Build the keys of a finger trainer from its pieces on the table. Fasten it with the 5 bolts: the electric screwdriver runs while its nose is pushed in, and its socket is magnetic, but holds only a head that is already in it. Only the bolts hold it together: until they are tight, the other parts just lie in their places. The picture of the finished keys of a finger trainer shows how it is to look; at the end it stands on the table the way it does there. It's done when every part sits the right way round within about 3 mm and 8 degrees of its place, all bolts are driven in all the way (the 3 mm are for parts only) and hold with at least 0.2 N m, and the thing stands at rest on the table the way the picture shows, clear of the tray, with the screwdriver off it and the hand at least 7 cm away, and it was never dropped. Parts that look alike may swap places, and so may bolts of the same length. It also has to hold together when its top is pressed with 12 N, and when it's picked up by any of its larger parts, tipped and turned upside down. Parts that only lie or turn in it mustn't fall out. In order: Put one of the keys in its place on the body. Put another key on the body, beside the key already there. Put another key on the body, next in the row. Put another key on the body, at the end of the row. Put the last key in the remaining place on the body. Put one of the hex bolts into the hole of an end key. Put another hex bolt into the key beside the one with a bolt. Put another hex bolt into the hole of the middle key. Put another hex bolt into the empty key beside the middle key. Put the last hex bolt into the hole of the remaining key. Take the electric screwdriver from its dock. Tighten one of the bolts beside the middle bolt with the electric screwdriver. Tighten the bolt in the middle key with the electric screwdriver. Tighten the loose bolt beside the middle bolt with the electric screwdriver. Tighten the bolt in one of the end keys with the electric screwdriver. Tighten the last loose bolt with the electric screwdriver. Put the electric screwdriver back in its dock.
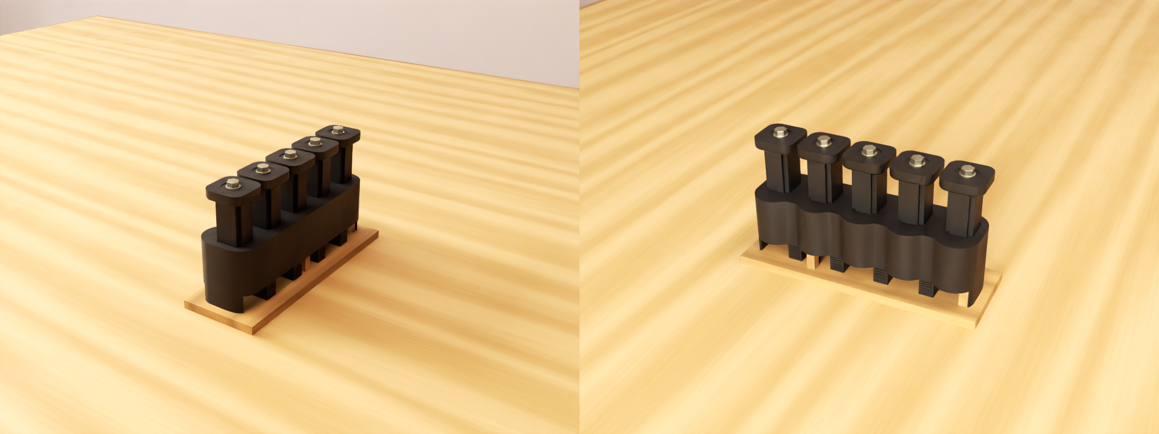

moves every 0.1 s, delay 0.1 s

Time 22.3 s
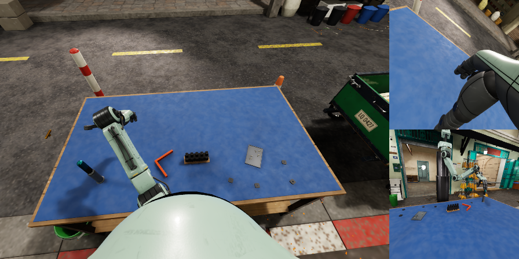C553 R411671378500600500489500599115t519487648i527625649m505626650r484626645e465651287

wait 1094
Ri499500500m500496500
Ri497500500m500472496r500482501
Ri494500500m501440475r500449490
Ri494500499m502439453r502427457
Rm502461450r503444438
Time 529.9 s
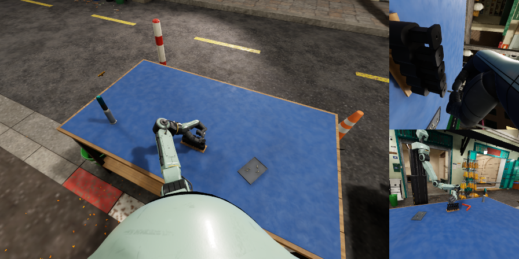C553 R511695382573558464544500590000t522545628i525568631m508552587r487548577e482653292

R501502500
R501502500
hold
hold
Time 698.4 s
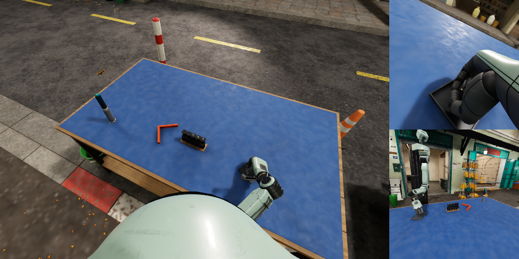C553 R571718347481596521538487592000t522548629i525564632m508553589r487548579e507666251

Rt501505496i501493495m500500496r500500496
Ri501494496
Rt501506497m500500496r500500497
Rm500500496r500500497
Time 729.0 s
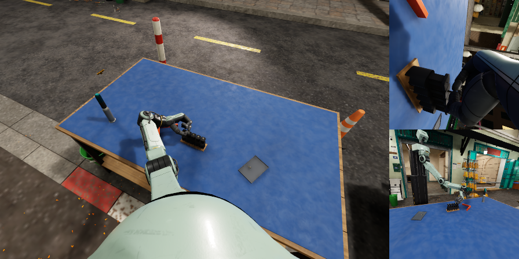C553 R491693393575555463544500590000t523545629i525567630m508552587r487549577e469638308

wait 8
Re500503500
R500501500
hold
hold
hold
hold
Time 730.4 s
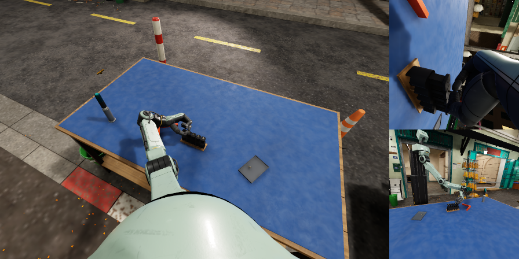C553 R491693393575555463544500590000t523545629i525567630m508552587r487549577e469638308

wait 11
R500501500
R500502500
Rt500499500i500501500
hold
hold
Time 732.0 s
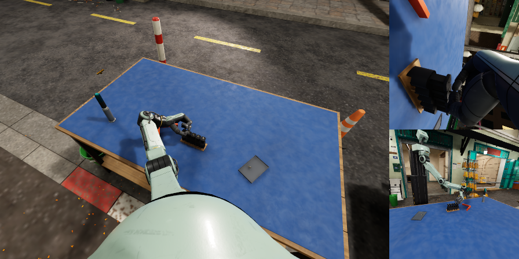C553 R491693393575555463544500590000t523545629i525567630m508552587r487549577e469638308

Rt500496500i499504500m500500501r500500501
Rt500495500i499506500m500500502r500500502
hold
hold
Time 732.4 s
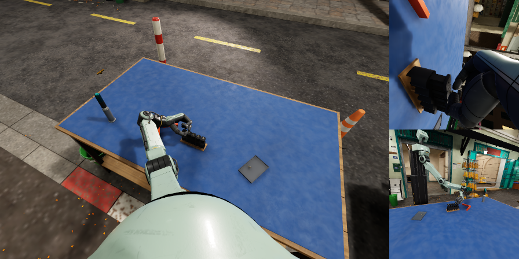C553 R490693393575555463544500590001t522541629i524571630m508552588r487549578e469638308

Rt500499500m500500501
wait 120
R500499500
R500497499
R500495499
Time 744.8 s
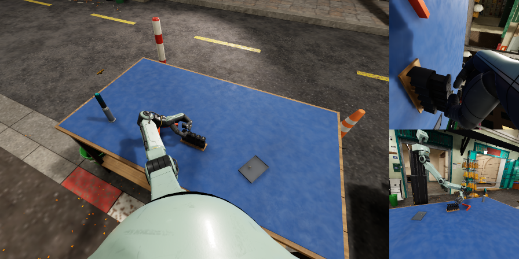C553 R490693393575555463544500590005t522539629i524574631m508552589r487549579e469638308

R500493500
R500491500
R500489500
R503488499501501501500t500503500i500497500
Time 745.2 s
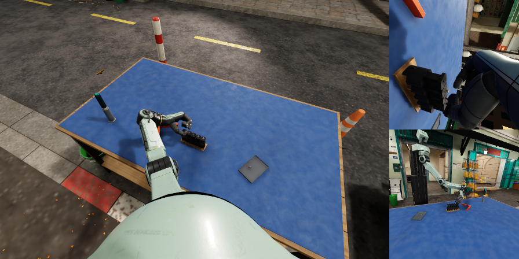C553 R490690393575555463544500590005t522539629i524574631m508552589r487549579e470639307

R508486496502501503500t500503499i500498499m500500499
R515486492503501505500t500506498i501495498m500500497r500500497
R521488487505502507500t501509496i502492496m500500496r500500496
R525490485506502508500m500500496
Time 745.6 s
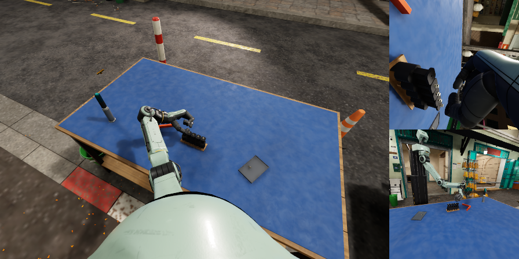C553 R494684391571560464545500589001t522542628i524571630m508552588r487549579e473644303

R528492484507502509500t499496502i499503502m500500499r500499500
R531494482508503510500t499494503m500500504r500500504
R534495481508504511500t499494503r500500504
R536496480508503512500
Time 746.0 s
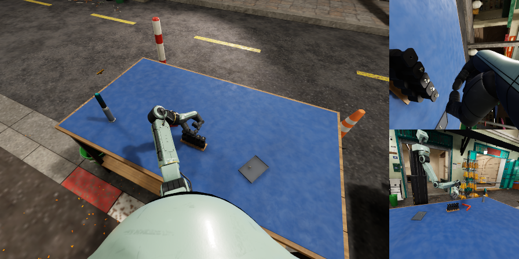C553 R507681383558576470549496587000t522543628i524571630m508552588r487548578e486655289

R538497480509503513500
R539498479510504514500
R539499478510504514500
R539502477510503514500
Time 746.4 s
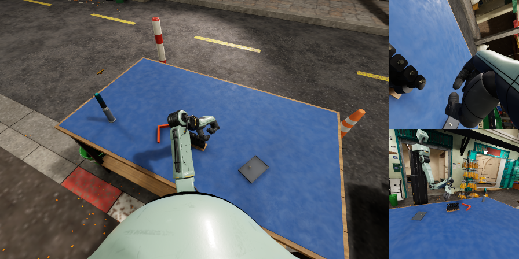C553 R521680375542588479553495584001t522542629i524572630m508552589r487549580e493660280

R539504477510503513500
R539506477510504513500
R539508477509504514500
R538509477509503513500
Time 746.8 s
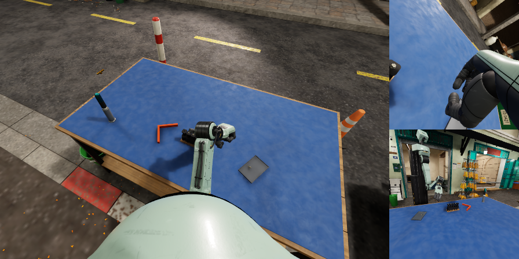C553 R538682366520598492559495581001t522542629i524572630m508552589r487549580e501664267

R537511478509503512500
R536513478509503512500
R536515478510503512500
R536519478510503513500
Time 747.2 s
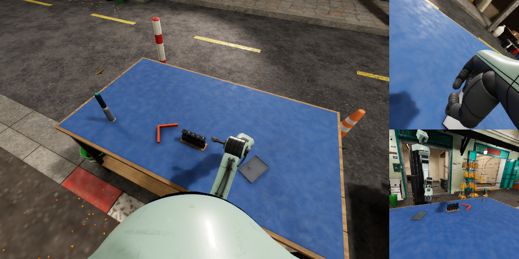C553 R554687357500600505563496578001t522542629i524572630m508552589r487549580e504666257

R536521480509504513500
R534528481508504512500
R530535482508503510500
R522535486506502507500
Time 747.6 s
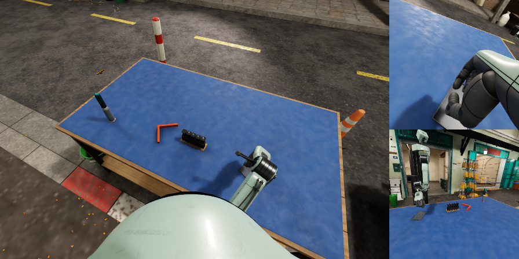C553 R569697348480596519567499574001t522542629i524572630m508552589r487549580e506666252

R513530492503501504500
R506523496501501501500
R502516499501501500500
R500509500
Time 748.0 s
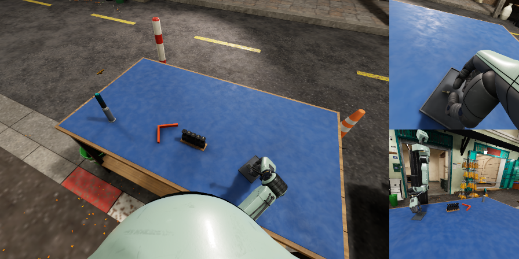C553 R576710344472593526569500573001t522542629i524572630m508552589r487549580e507666251

hold
hold
hold
hold
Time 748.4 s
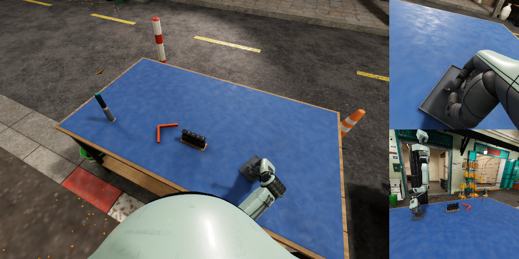C553 R576712344473593526569500572001t522542629i524572630m508552589r487549580e507666251

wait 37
R500501501
R499505506500499500500
R498507510
R498507510499499500500
R498506507
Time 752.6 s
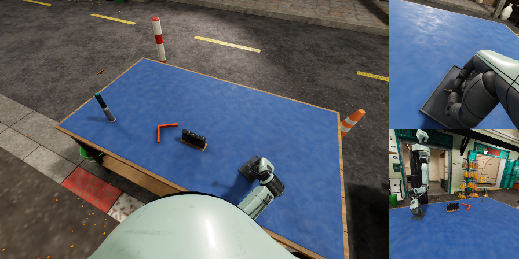C553 R576714347473593526568500573001t522542629i524572630m508552589r487549580e508666252

R500504503
R500502501
R500501500
R500501500
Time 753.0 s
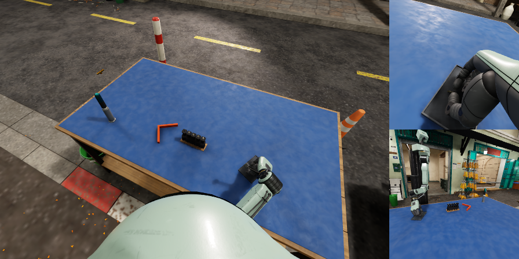C553 R575716349472593525568500573001t522542629i524572630m508552589r487549580e508666253

hold
hold
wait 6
Rt500504500i500497500
Rt500506500i500495500
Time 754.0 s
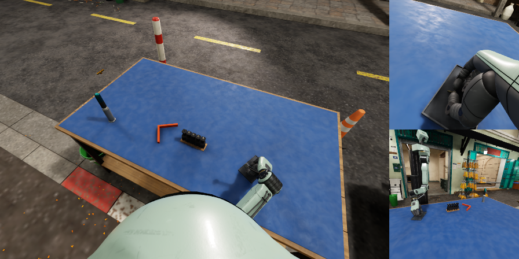C553 R575716349472593525568500573001t522542629i524572631m508552589r487549580e508666253

Rt500506500
Rt500504500i500495500
Rt500499499i500499499
Rm500500498r500500498
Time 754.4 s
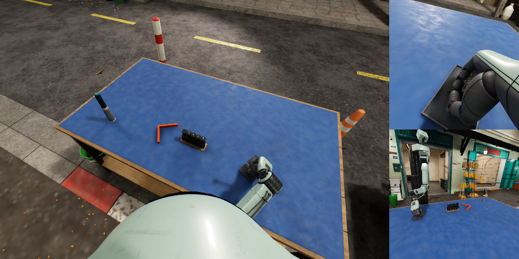C553 R575716349473593525568500573000t522546629i524568632m508552589r487549580e508666253

hold
Rt500502500i500499500m500500498r500500498
Rm500500498
Rr500500499
